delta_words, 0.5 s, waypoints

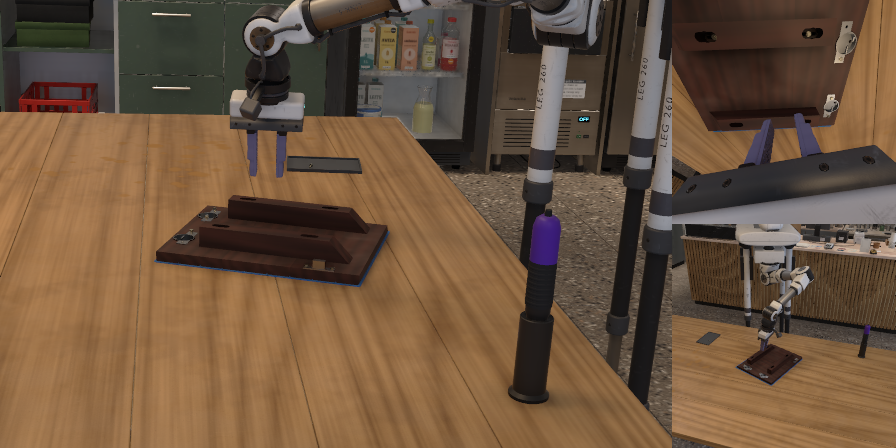R -87 472 1703, 0 98 18, -100 0 1, 30. Base. Camera 591, 1 31 95, 100 -5 0

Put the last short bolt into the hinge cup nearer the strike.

R right 1 up 7 away 87 tipaway 10 ccw 32 tipleft 3 B500500500
